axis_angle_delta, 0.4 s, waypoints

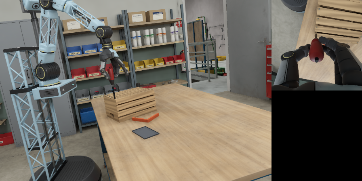R 583 -206 1076, 2 2 -100, 77 64 3, 26, tips 0 -28 175, 30 14 178, 0 22 178, -30 95 176. Base. Camera 860 -1593 1250, -10 97 -20, 99 7 -13

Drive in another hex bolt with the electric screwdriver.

position: 0.0 0.0 0.6; rotation: -0.99 -0.03 -0.10 0.1; gripper: 1.1; thumb: 0.0 2.2 -0.9; index: 0.0 -1.8 -0.7; middle: 0.0 -1.8 -0.7; ring: 0.0 0.1 0.0
base: 0.0 0.0 0.0
